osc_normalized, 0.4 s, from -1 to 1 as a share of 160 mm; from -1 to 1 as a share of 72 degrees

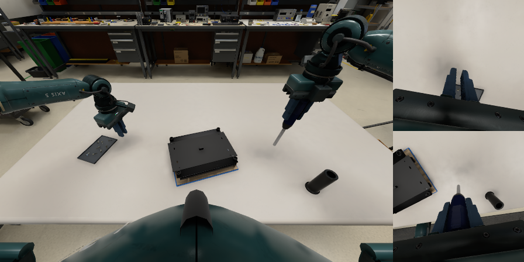R 451 -299 1022, 0 0 -100, 3 -100 0, 29. L 523 314 873, 0 -1 -100, -95 30 0, 10. Base. Head 0 45. Camera 111 0 1293, 71 0 -71, 0 -100 0

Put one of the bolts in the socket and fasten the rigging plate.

[0.000, 0.000, 0.000, 0.000, 0.000, 0.000, 1.00, 0.000, 0.000, 0.000, 0.000, 0.000, 0.000, 0.81, 0.000, 0.385, 0.001, 0.000, 0.000]
